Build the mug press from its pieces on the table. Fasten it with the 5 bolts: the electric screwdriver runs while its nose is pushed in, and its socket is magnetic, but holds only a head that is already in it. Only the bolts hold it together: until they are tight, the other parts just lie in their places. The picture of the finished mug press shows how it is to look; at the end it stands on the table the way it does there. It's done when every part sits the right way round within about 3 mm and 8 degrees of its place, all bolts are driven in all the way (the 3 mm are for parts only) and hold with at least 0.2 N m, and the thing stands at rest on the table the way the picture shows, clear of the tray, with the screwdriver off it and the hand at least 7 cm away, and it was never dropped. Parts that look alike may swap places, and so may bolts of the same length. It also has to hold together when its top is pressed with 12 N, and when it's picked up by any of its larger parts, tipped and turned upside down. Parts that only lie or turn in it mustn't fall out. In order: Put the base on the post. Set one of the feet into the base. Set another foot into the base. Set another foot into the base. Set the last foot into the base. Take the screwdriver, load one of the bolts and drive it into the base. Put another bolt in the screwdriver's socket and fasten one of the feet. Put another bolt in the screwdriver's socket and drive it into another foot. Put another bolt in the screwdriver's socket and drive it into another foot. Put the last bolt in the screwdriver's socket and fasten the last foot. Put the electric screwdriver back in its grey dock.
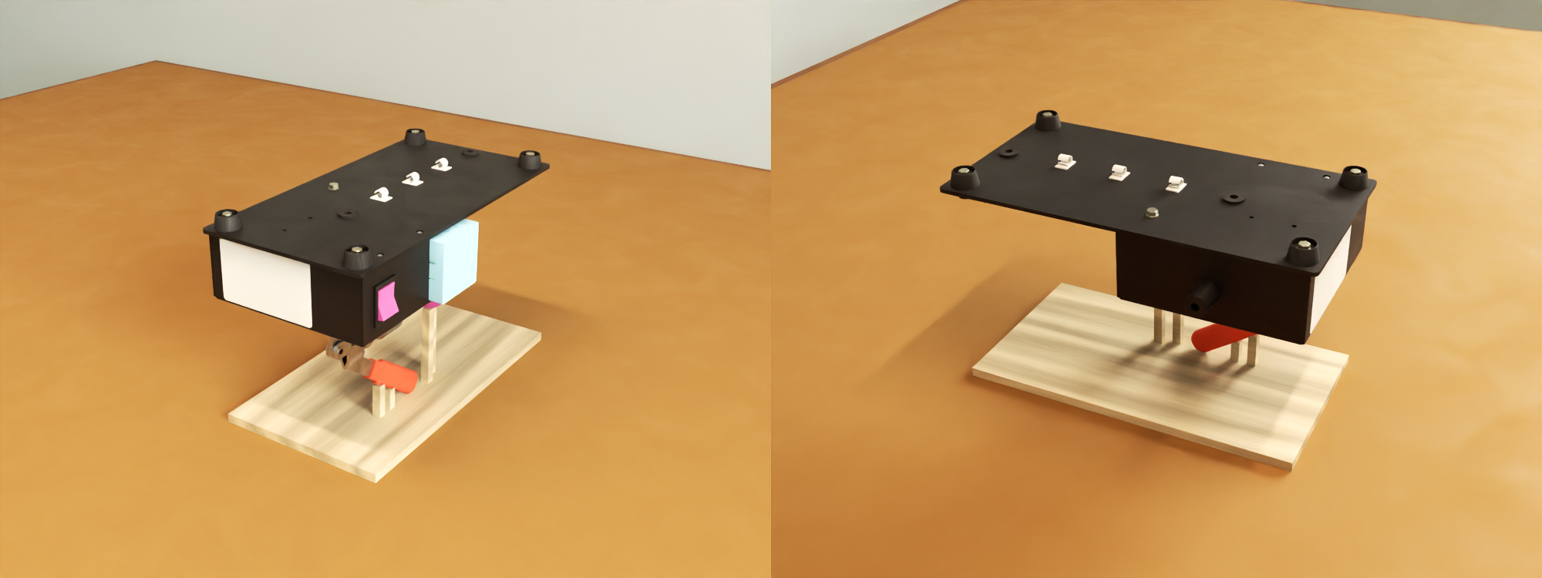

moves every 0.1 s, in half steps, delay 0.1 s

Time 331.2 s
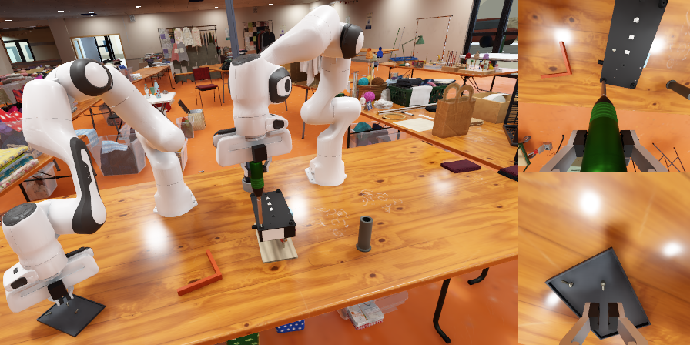C526 R358653386500600500576500566009e367519465 L496582422501600500594499534036e564506518

L498502500
L500502500
L500502500
L500502500
L500502500
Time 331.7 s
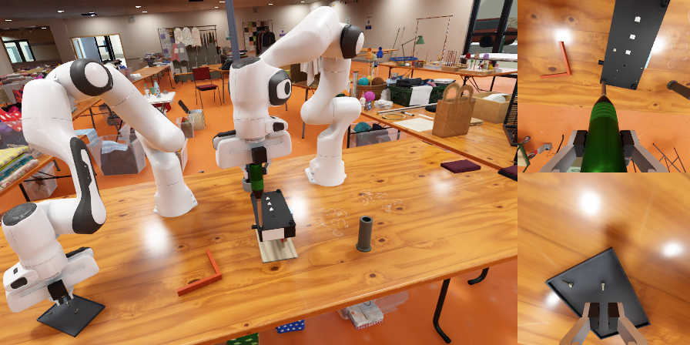C526 R358653386500600500576500566009e366519465 L495584421501600500594500534036e564506517

hold
hold
hold
hold
hold
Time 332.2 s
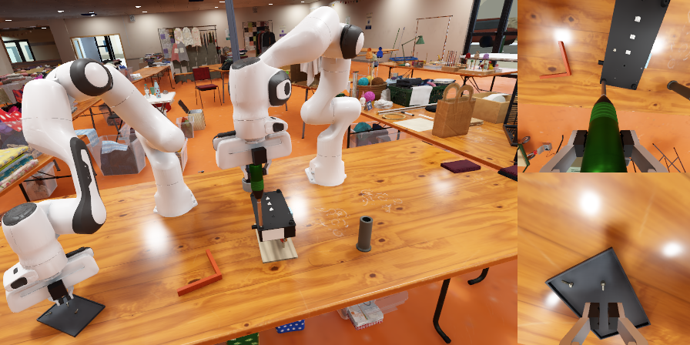C526 R358653386500600500576500566009e367519465 L495584421501600500594499534036e564506517

hold
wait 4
L500500502
hold
L498500500
hold
